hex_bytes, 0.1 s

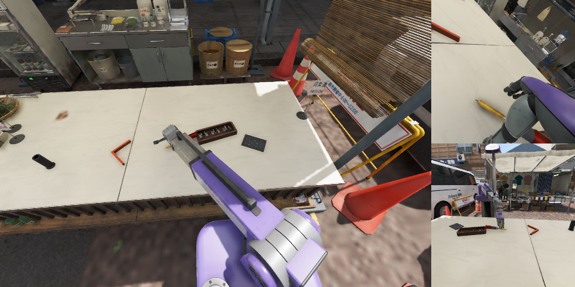R -273 833 618, 0 100 -1, -39 1 92, 93, tips 16 -9 122, 21 103 119, 4 105 123, -12 105 120, -28 100 99. Base. Head -5 54. Camera 1653, 0 81 59, 100 0 0

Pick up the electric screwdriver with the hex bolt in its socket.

7A38107E57C98837C60437FB82D7FA8007DA8008017D07FC7FF7D08068017DD80A800800800800800
